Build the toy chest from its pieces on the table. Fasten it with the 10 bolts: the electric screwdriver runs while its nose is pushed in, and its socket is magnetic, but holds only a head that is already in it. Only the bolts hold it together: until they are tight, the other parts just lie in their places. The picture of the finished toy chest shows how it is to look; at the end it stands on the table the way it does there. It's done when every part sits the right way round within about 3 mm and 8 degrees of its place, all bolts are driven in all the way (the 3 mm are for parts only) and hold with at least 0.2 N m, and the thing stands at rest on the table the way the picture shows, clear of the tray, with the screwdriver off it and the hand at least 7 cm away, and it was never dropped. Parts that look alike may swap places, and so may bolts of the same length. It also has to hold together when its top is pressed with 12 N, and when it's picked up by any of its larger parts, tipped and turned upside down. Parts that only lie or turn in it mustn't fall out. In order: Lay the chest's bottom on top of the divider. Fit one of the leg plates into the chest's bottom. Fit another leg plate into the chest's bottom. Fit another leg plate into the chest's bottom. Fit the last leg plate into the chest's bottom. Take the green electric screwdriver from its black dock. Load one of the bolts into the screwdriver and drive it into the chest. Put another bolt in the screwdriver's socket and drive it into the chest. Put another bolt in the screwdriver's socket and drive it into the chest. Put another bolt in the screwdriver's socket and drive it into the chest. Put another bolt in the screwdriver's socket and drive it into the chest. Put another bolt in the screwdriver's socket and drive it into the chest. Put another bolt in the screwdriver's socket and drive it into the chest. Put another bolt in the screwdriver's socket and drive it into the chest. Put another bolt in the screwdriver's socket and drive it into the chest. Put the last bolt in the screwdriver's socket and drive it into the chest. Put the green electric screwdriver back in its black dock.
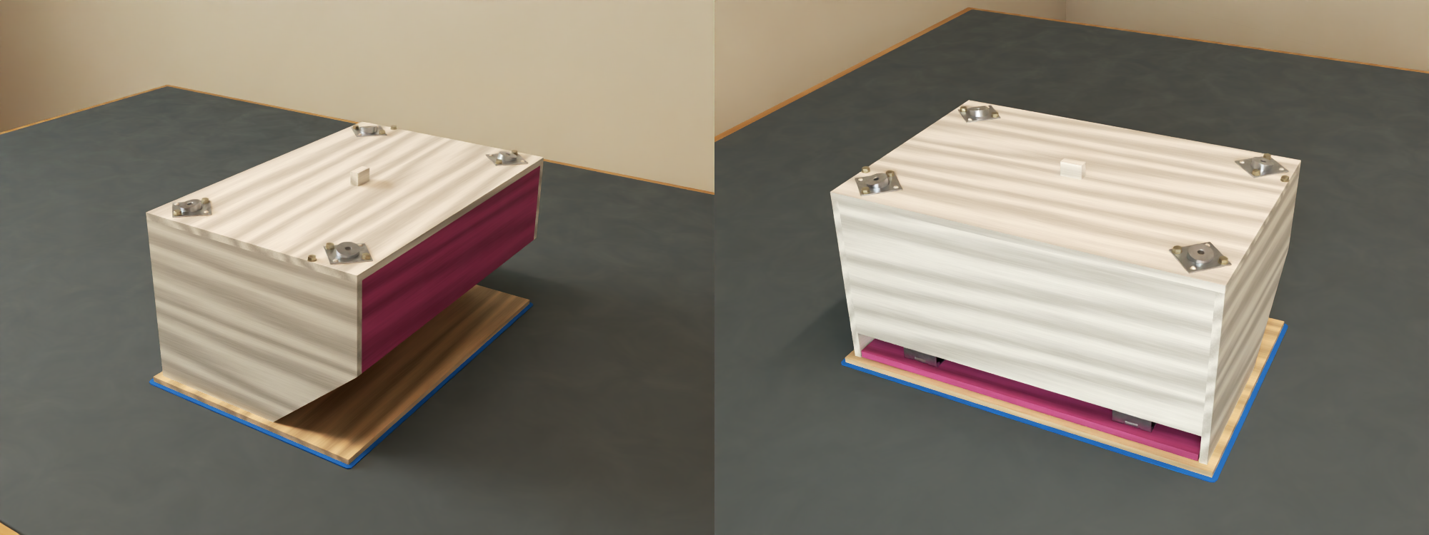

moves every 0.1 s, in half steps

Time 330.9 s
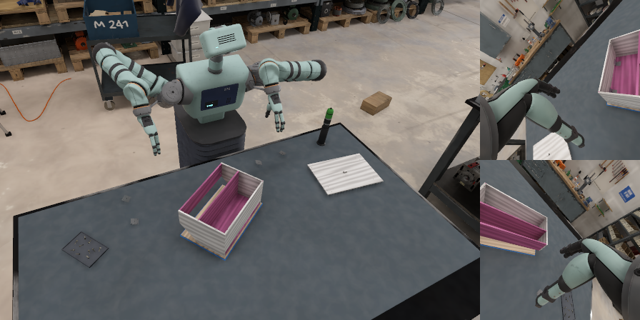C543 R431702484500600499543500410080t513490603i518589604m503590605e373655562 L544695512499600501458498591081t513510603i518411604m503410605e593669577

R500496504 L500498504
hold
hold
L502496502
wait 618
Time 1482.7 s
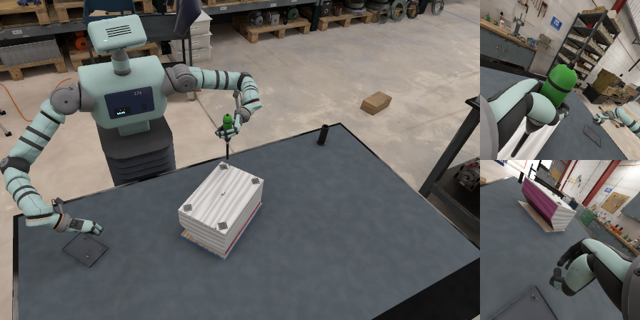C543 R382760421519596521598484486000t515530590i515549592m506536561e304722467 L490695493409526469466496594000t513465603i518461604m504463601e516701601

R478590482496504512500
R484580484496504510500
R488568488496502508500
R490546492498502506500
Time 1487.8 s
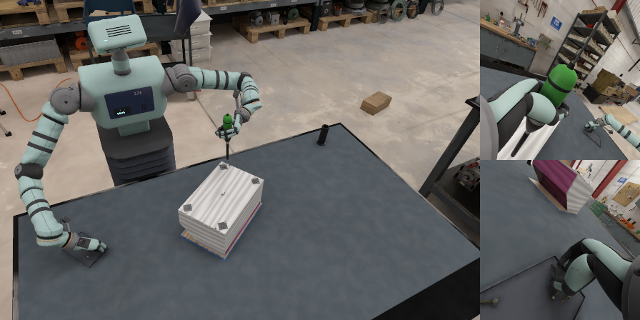C543 R381783419511598519599491490000t515530590i515549592m505536562e312731469 L490695493409526469466496594000t512465603i518461603m504463601e516701601

R502512504500498500500
R500508502
R498504502
R498504502
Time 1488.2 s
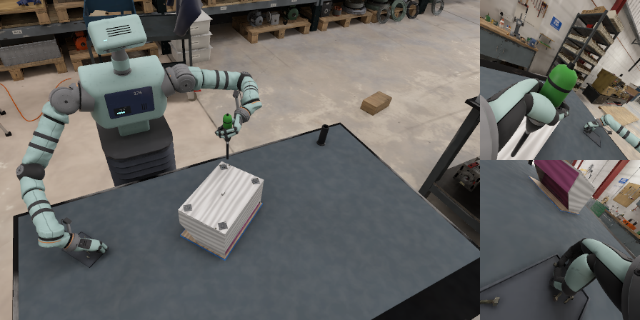C543 R381785420511598519599491491000t515530590i515549592m505536562e313732469 L490695493409526469467496594000t512465603i518461603m504463601e516701601

Rt500499501
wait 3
Rt500500501i500499500
R498502502t500503499i500497498m500500499
Rt501505498i501495497m500500497
Rt501505498i501495497
Ri501496499m500500497
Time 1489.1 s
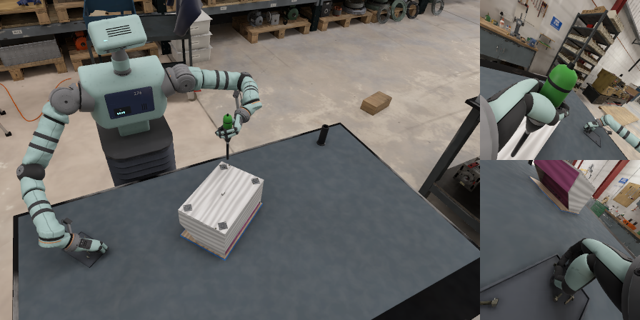C543 R381785420511598520599491491000t515533588i516546590m505536560e313732469 L490695493409526469466496594000t512465603i518461603m504463601e516701601

Rm500500497
Rt500503499
Ri500497499m500500497
Rt500504499
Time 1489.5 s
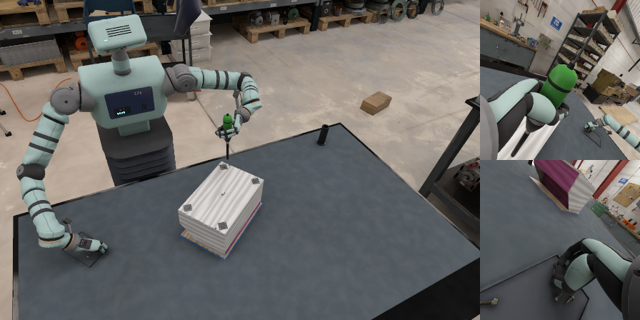C543 R381785420511597520599491491000t515534589i516545590m505536556e313732469 L490695493409526469466496594000t512465603i518461603m504463601e516701601

R496500500i500496499m500500497
hold
Rm500501498
Rt500504498
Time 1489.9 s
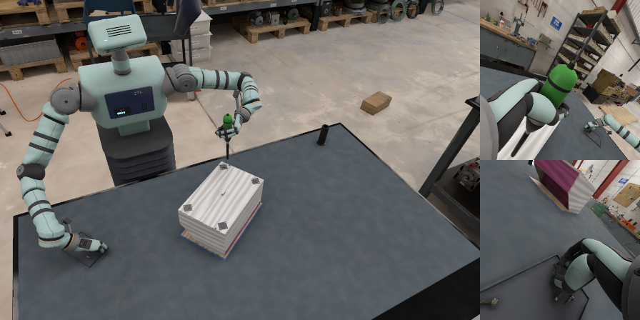C543 R381785420511597520599491491000t515534589i516545590m505537553e313732469 L490695493409526469467496594000t512465603i518461603m504463601e516701601

Ri501496498
Rm500501499
hold
hold
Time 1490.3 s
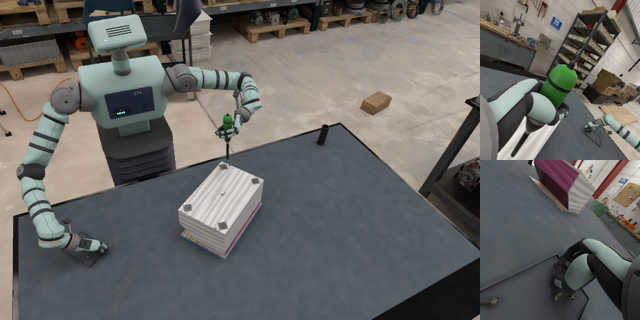C543 R381785419511597520599491491000t515534589i516545590m505538552e313732469 L490695493409526469467496594000t512465603i518461603m504463601e516701601

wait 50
L496496502
R496500502 L490496502498502496500
R496496502 L484498500496504494500
R496492502t501504498 L474500497490506492500
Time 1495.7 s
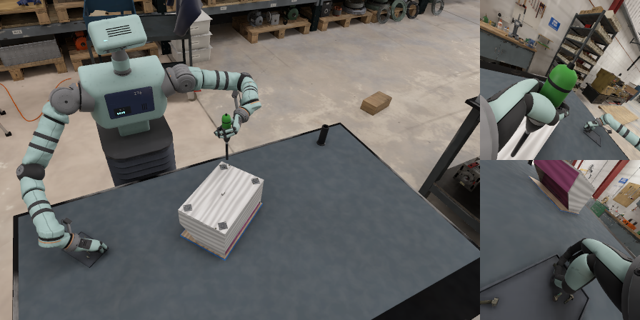C543 R381785420510597520599491491000t515534589i516545590m505538552e313732469 L488695493409527470468498595000t512465603i518461603m504463601e516702601

R498484502t501505498 L464502495486510488500
R502474500 L452506493482514484500e501524476
R504466500500498500500 L440510491480518480500
R506462498i501495498 L436510491478518480500
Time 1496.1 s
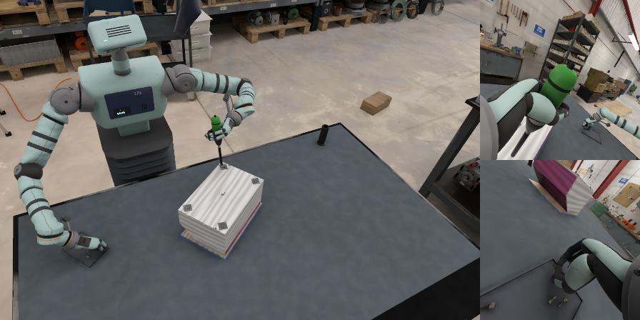C543 R382781419510598519599492491000t515534590i516545591m505538552e312730468 L478698491409534475479514597000t512465603i518461603m504463601e516708596

R510458498500498502500 L434510491476518481500
R512454498 L434510491476520479500
R514452496500498500500i500495497 L434510493476520479500
R514452496500496500500 L436510491476518479500
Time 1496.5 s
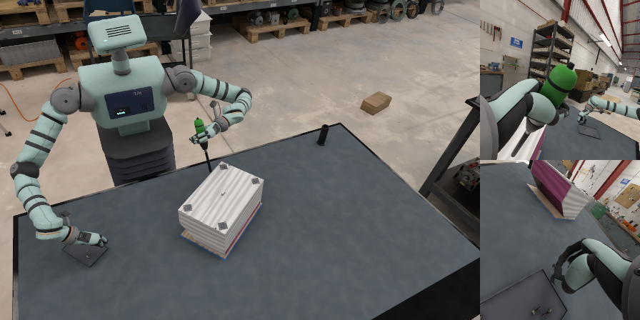C543 R384771418509598520599493493000t515534590i517545591m505538552e312726465 L463701489412543481496534594000t512465603i518461603m504463601e515716588

R514450498500496502500 L438510491476518479500
R514450498 L436510491476518479500
R514452498502498500500 L436512493476518481500
R514452496502496500500 L436512491476520481500
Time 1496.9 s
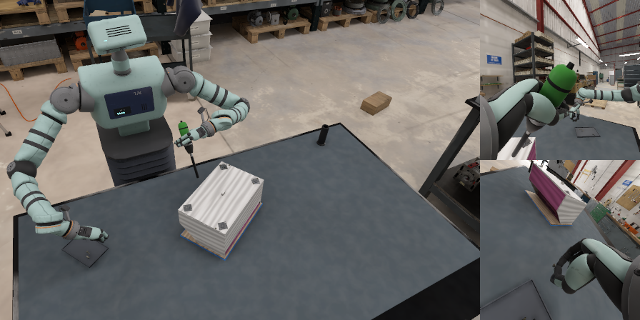C543 R387762417507598520600494495000t515534590i516545591m505538552e313721462 L451704487416552484512548587000t512465603i518461603m504463601e512723578

R514452496500496502500 L436512489476520479500
R516452496 L438512489476518479500
R516452498500498502500 L436510491476518479500
R514450498500496502500 L434510491476518479500
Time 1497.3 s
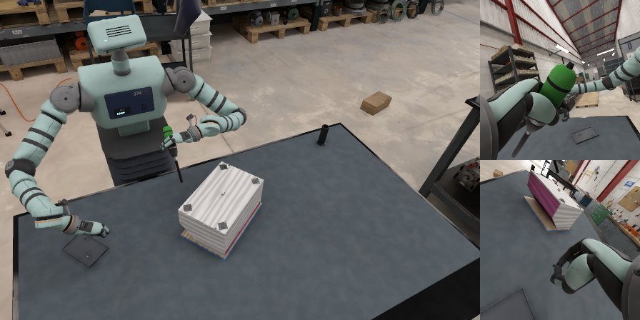C543 R391751416505598520600495497000t515534590i516545591m505538552e315716458 L435709484423562485535561571000t512465603i517461603m504463601e509729565

R514452498 L434510491476518479500
R516452496500498500500 L434510491476518479500
R516452496500496500500 L434510491476520479500
R516452498500496502500 L436508491476520481500
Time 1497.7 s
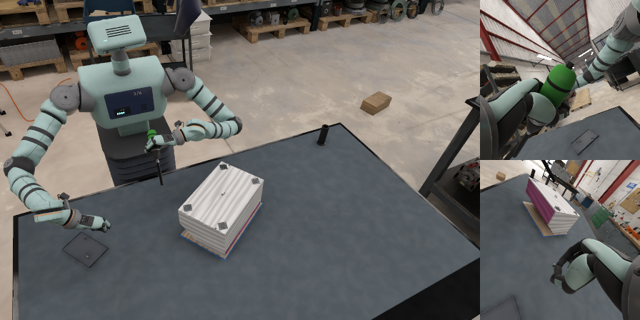C543 R395741415504598521600496500000t515534590i516545591m505538552e319710454 L420712482431570483554565553000t513465603i518461603m504463601e504731552

R516452498 L436508491476518481500e465512439
R516450496500498502500 L436510493476518479500
R516450496500496502500 L434512495476518479500
R516450498 L436512495476518479500
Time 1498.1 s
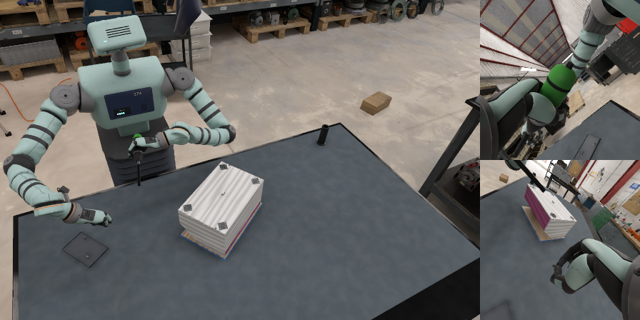C543 R398732413502598521600498501000t515534590i516545591m505538552e323704451 L408715480438576479568565535000t513465603i518461603m504463601e496733540

R516452498498498500500 L440510493476518481500
R514452496498498500500 L448508493480514482500
R514452496500496502500 L460506495484512486500
R514452498 L474502499490508490500
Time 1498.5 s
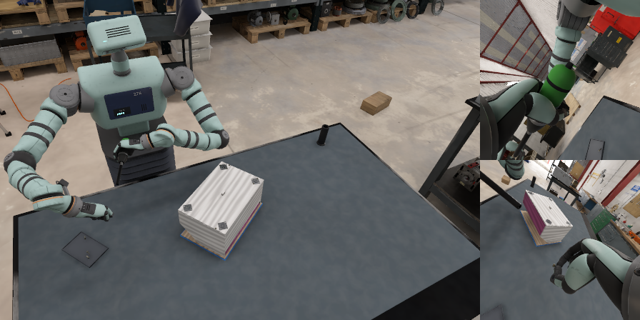C543 R401722412501598520600498503000t515534590i516545591m505538552e327698448 L395718478446580474579559515000t513465603i518461603m504463601e489732530

R516456500500498502500 L486500500494504494500
R514462502 L494498504
R510468502498498500500
R508478502498498500500
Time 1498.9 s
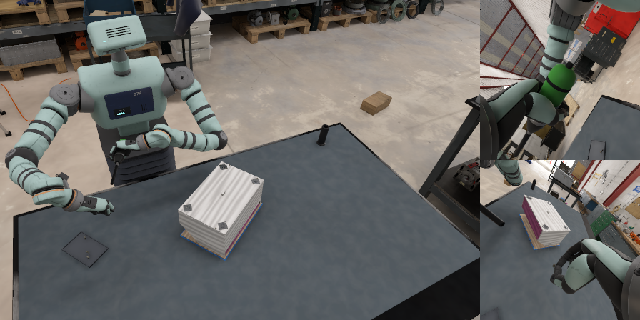C543 R404713411500598520600499505000t515534590i516545591m505538552e331693447 L392719477448581472582557511000t513465603i518461603m504463601e488731528

R504486502
R502492502
hold
R500496504
hold
